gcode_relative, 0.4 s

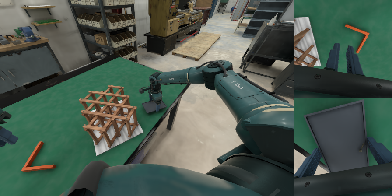R 559 -281 35, 0 0 -100, 100 0 0, 96. L 401 289 272, 1 0 -100, 17 99 0, 16. Base. Head -23 43. Camera 106 -33 581, 67 -29 -69, -39 -92 0

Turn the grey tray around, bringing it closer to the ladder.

T1 G91 G1 X-0.9 Y0.9 Z-17.0 A0.0 B0.0 C0.0 S85.8
